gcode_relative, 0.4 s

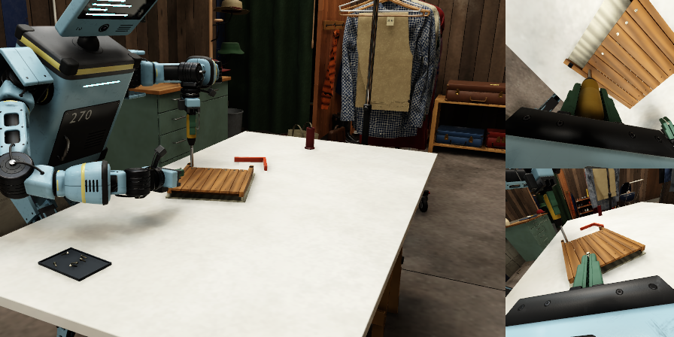R 504 -49 870, -3 99 -15, 100 3 0, 2. L 378 213 942, 0 -1 -100, 70 -72 1, 34. Base. Camera 1361 -1259 1328, -43 86 -29, 89 45 2

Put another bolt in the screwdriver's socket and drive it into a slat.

T1 G91 G1 X0.0 Y0.0 Z0.0 A0.0 B0.0 C0.0 S0.0
T2 G91 G1 X2.6 Y-7.2 Z21.6 A0.0 B0.0 C0.0 S24.5
